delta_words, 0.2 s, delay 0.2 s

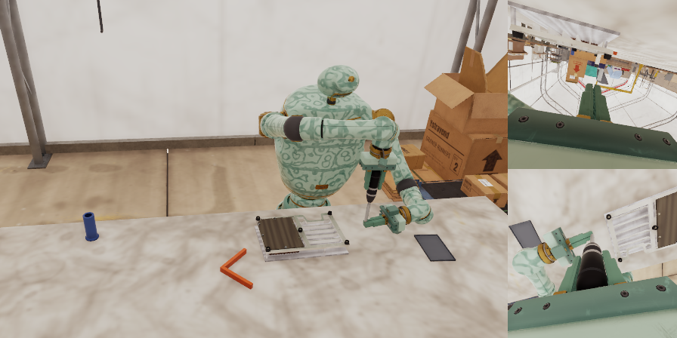R 441 743 1242, 0 100 0, -100 0 -7, 34. L 451 905 1244, -97 15 -20, 20 0 -98, 1. Base. Camera 1013, 2 49 87, 100 -4 0

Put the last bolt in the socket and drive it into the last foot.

R down 1 away 1 cw 24 close 34 L up 1 tipaway 0 close 1
